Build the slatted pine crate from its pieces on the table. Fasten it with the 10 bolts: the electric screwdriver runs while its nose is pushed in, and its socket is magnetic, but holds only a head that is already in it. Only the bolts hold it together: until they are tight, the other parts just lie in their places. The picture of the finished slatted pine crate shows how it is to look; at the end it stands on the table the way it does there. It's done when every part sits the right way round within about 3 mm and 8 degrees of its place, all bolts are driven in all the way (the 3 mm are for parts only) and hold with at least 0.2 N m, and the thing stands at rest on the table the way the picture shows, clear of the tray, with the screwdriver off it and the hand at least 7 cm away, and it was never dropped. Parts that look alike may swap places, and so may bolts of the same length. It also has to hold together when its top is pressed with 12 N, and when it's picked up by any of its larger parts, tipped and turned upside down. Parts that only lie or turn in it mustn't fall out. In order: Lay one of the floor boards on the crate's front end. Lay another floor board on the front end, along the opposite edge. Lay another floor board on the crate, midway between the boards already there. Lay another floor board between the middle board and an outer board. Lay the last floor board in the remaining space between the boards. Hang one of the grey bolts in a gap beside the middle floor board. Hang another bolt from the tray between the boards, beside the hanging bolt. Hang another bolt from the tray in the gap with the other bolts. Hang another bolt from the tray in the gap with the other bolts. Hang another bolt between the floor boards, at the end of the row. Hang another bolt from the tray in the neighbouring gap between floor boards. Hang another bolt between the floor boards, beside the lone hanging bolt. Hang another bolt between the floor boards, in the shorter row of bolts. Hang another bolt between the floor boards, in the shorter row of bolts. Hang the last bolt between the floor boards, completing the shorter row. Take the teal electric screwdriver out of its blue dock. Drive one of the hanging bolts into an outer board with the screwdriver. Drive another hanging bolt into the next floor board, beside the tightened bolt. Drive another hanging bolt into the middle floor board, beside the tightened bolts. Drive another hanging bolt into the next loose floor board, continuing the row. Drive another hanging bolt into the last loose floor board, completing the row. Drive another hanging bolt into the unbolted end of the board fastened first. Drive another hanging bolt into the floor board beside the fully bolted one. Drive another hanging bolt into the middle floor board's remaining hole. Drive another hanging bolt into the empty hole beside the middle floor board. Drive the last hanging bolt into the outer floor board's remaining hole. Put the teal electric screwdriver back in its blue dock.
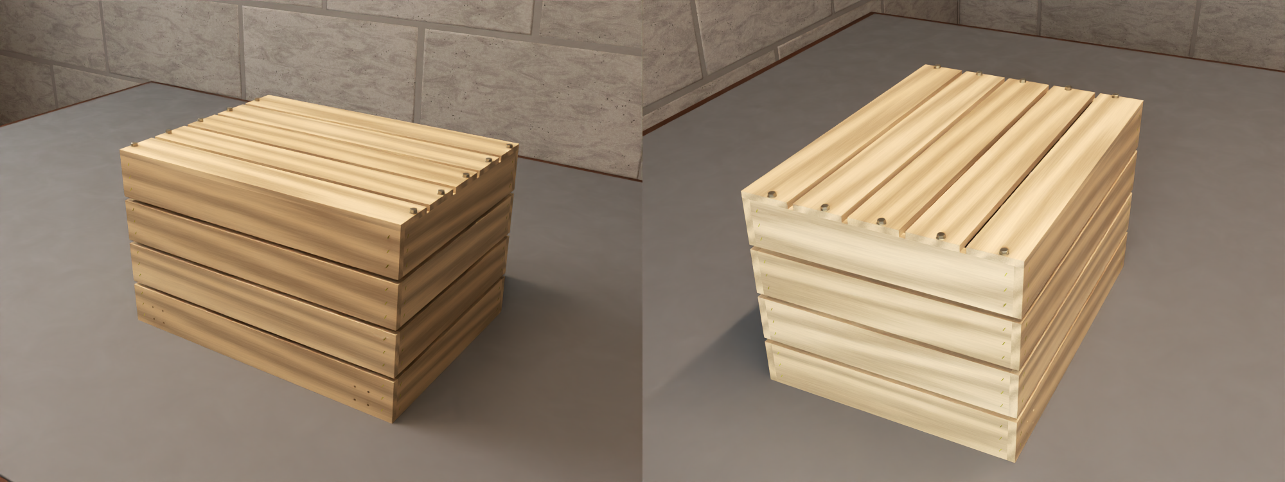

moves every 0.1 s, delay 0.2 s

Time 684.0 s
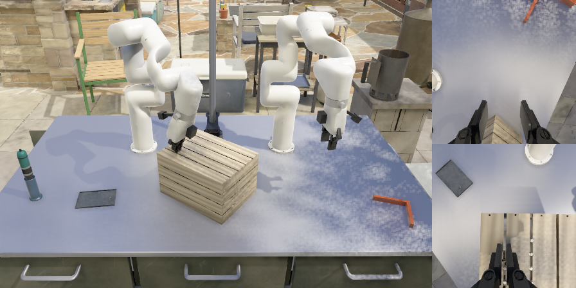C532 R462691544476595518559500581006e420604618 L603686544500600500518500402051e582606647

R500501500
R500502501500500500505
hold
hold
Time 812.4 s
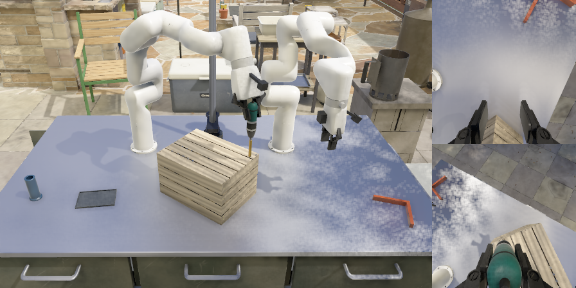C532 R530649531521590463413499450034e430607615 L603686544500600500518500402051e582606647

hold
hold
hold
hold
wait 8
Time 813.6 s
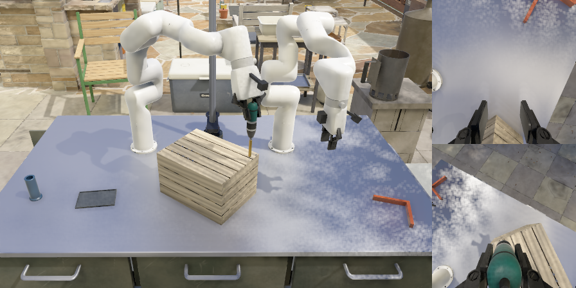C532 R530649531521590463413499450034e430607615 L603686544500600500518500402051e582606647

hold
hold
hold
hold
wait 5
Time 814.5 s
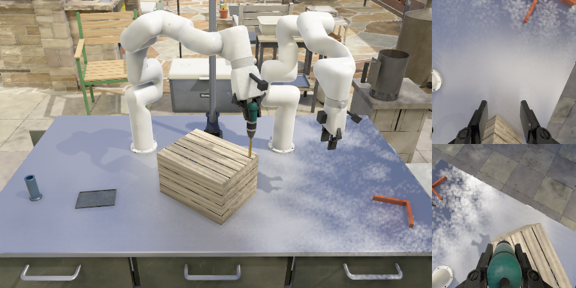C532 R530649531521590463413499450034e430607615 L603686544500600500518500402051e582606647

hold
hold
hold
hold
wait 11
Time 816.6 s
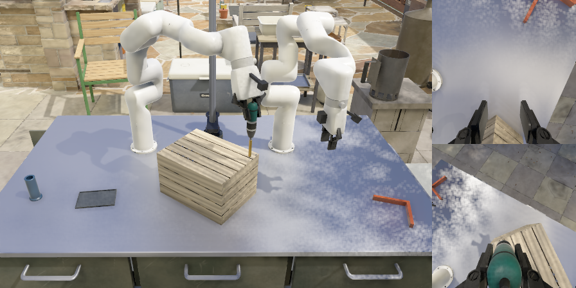C532 R530649531521590463413499450034e430607615 L603686544500600500518500402051e582606647

hold
hold
hold
hold
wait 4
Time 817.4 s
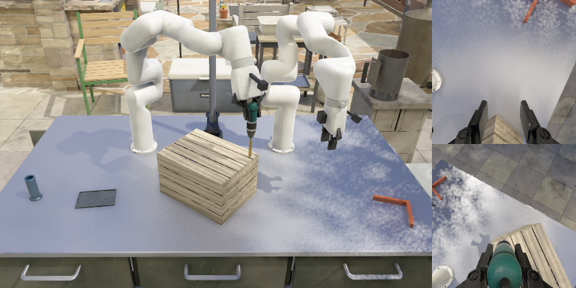C532 R530649531521590463413499450034e430607615 L603686544500600500518500402051e582606647

hold
hold
hold
hold
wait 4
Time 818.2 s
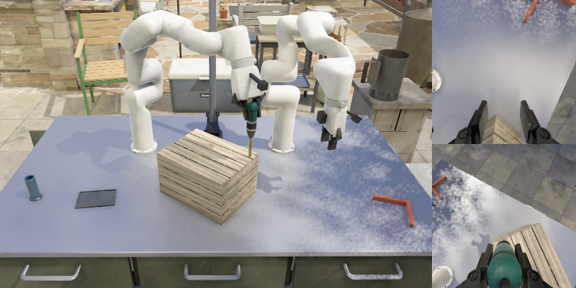C532 R530649531521590463413499450034e430607615 L603686544500600500518500402051e582606647

hold
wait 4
R499500500
R498503501
R498505500
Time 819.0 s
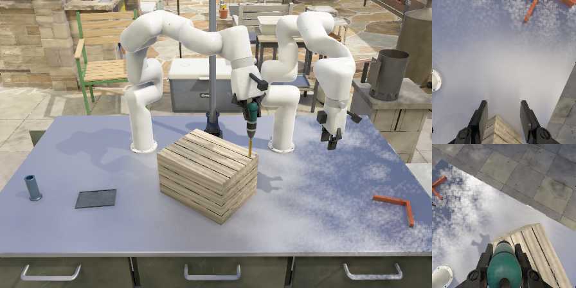C532 R530649531521590463413499450034e430607615 L603686544500600500518500402051e582606647

R499504500
R500502500
R500501500
R500501500
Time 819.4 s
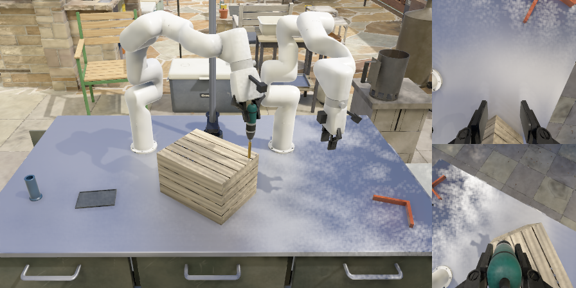C532 R529651531521590463413499450034e430606615 L603686544500600500518500402051e582606647

R500501500
R501500500
hold
R501499501
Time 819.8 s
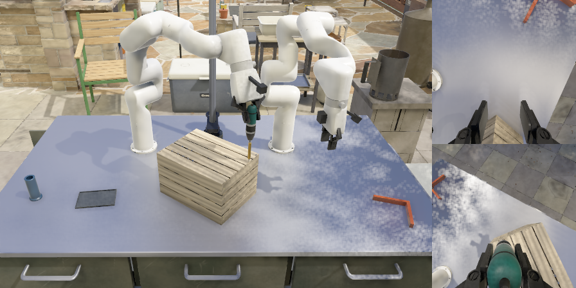C532 R529652531521590463413499450034e430606615 L603686544500600500518500402051e582606647

hold
R499499501
hold
R499499499
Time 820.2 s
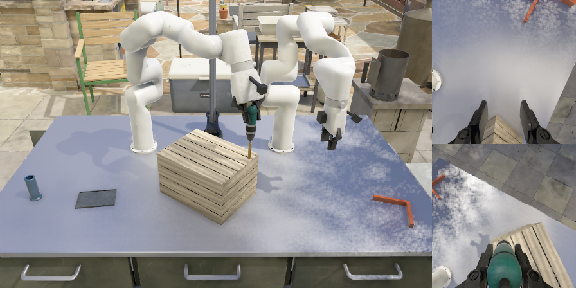C532 R530653531521590463413499450034e430607615 L603686544500600500518500402051e582606647

hold
R500501499
hold
R500501501
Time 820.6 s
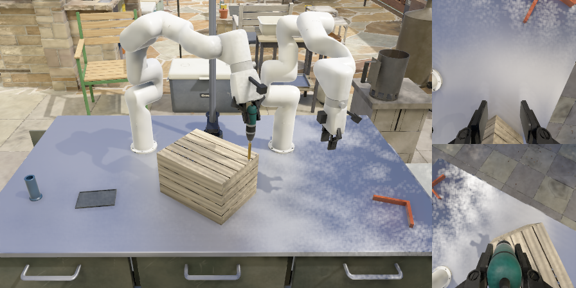C532 R529653531521590463413499450034e430606615 L603686544500600500518500402051e582606647

R500499501
hold
hold
R500499500
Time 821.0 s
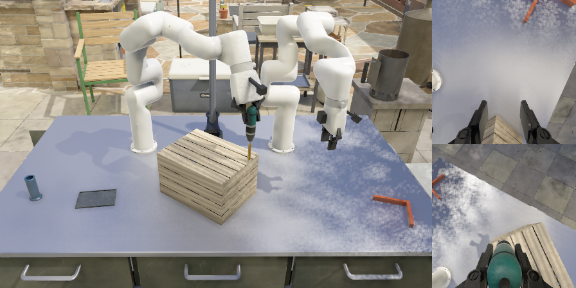C532 R529653531521590463413499450034e430606615 L603686544500600500518500402051e582606647

hold
hold
hold
hold
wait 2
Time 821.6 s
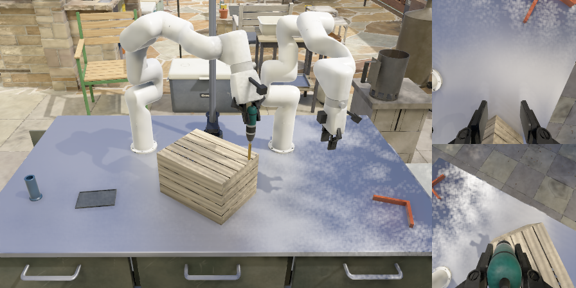C532 R530653531521590463413499450034e430606615 L603686544500600500518500402051e582606647

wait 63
R500500500
R500502500
R500504501
R500505501
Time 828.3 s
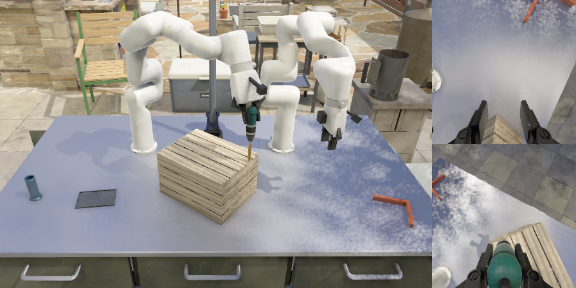C532 R530653531521590463413499450034e430606615 L603686544500600500518500402051e582606647

R500506501
R500508501
R500509501
hold
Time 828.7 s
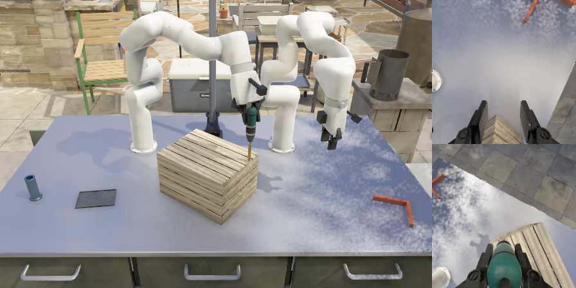C532 R530654531521590462413499450034e430606615 L603686544500600500518500402051e582606647

R500508500
hold
hold
R500508500
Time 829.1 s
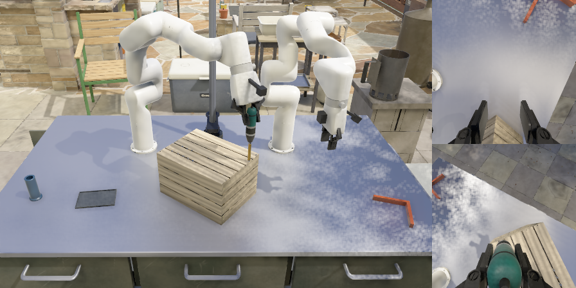C532 R529654531521590462413499450034e429606615 L603686544500600500518500402051e582606647

hold
R500508499
R500508499
R500509500
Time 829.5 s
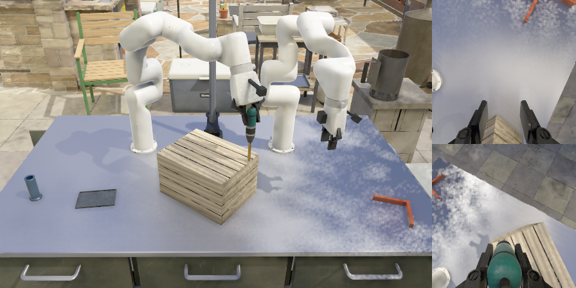C532 R529655531521590462413499450034e429606615 L603686544500600500518500402051e582606647

hold
hold
hold
hold
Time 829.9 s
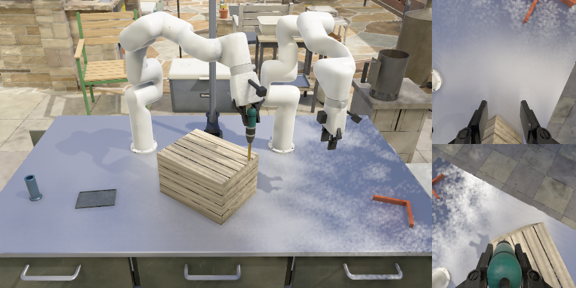C532 R529655531521590462413499450034e429606615 L603686544500600500518500402051e582606647

hold
hold
hold
R499508500
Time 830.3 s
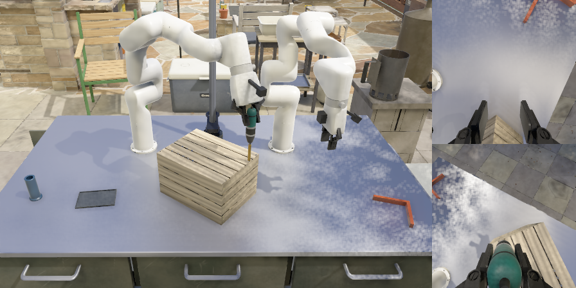C532 R529655531521590462413499450034e429606615 L603686544500600500518500402051e582606647

R500508500
hold
hold
R500509500
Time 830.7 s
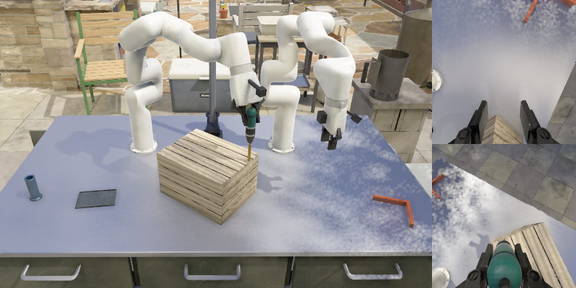C532 R529655531521590462413499450034e429606615 L603686544500600500518500402051e582606647

hold
hold
hold
hold
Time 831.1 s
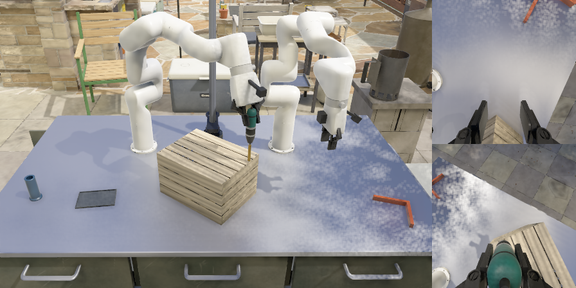C532 R529655531521590462413499450034e429606615 L603686544500600500518500402051e582606647

R500508499
hold
hold
hold
